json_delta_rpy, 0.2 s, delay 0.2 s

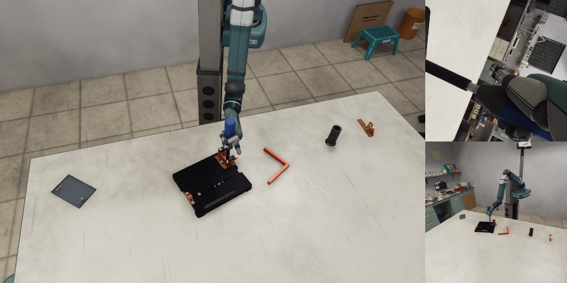R -10 -645 225, -62 -67 -40, 73 -69 1, 0, tips 65 96 79, 21 37 84, 5 28 66. Base. Camera 30 -1312 1047, -6 64 -76, 100 10 0

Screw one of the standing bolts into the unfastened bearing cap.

{"arm": {"position": {"x": -0.8, "y": 4.0, "z": -3.6}}}
